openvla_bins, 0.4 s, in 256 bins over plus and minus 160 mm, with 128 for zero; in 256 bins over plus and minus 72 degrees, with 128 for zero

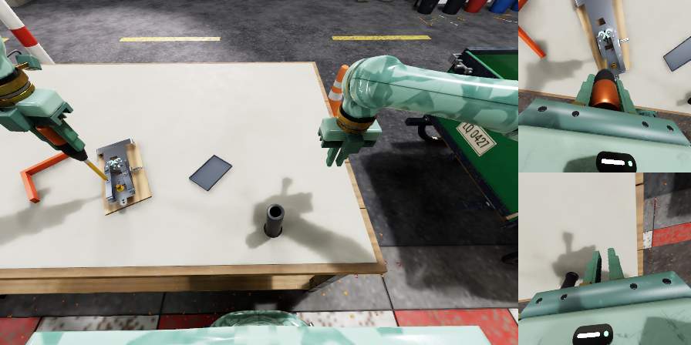R 189 -29 516, 0 58 81, 100 -2 1, 14. L -414 -61 445, -1 58 82, 100 4 -1, 36. Base. Camera 524, 0 -58 -81

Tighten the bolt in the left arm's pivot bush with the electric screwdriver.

128 128 128 128 128 128 32 128 130 131 128 128 128 59 128 128 128
